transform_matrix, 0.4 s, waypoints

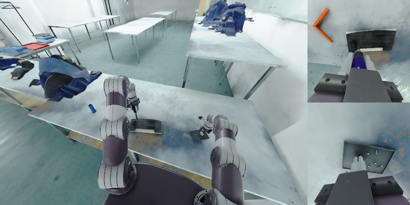R 586 -253 20, 0 1 -100, -77 63 0, 2. L 509 350 227, 0 -2 -100, -2 -100 2, 37. Base. Camera 22 26 881, 67 22 -71, 31 -95 0
right matrix: -0.632 -0.775 0.003 0.586 -0.775 0.632 0.006 -0.253 -0.007 0.001 -1.000 0.020; gripper: 0.002
left matrix: 1.000 -0.017 0.004 0.509 -0.016 -1.000 -0.021 0.350 0.005 0.021 -1.000 0.227; gripper: 0.037
base: 0.000 0.000 0.000

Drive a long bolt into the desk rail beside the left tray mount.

right matrix: -0.488 -0.872 -0.018 0.557 -0.861 0.479 0.171 -0.210 -0.141 0.100 -0.985 0.044; gripper: 0.000
left matrix: 0.926 -0.377 0.023 0.489 -0.356 -0.892 -0.277 0.251 0.125 0.248 -0.961 0.223; gripper: 0.000
